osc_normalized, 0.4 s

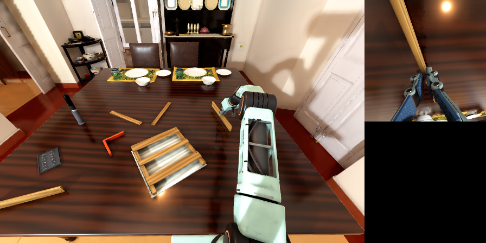R 810 -154 64, 49 12 -86, -24 97 0, 7. Base. Camera 4 134 687, 75 -1 -66, -1 -100 0

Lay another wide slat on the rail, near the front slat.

[-0.455, 0.175, 0.016, 0.003, -0.003, 0.155, 1.00, 0.000, 0.000, 0.000]
